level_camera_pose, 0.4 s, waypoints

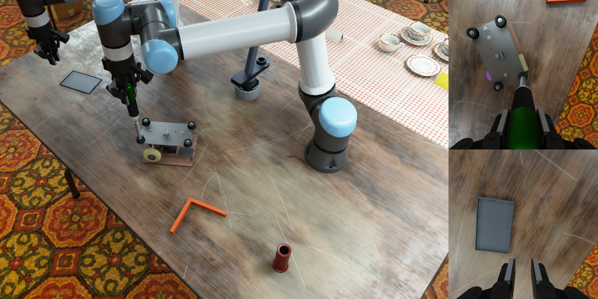R -631 909 1166, 1 100 0, -26 0 -97, 19. L -282 792 844, -2 100 0, -46 -1 -89, 31. Camera 1859, 0 78 63, 100 0 0
R342727542501600500474500403019 L429698461498600500454499411031

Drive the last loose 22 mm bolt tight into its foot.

L429699461498600500454499411001
